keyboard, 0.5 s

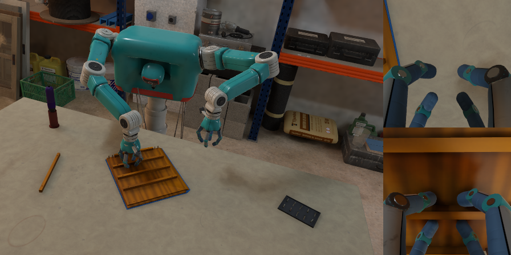R -164 892 1089, 1 100 0, -95 1 31, 37, tips 0 -26 123, 25 0 123, 0 25 123, -25 0 123. L 160 767 1121, 0 100 0, 31 0 95, 38, tips 0 25 123, 26 0 123, 0 -26 123, -26 0 123. Base. Camera 915, 6 53 85, 99 -12 0

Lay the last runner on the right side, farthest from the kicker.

R> a1 r21 s1 thumb 0 1 0 index -1 0 0 ring 1 0 0
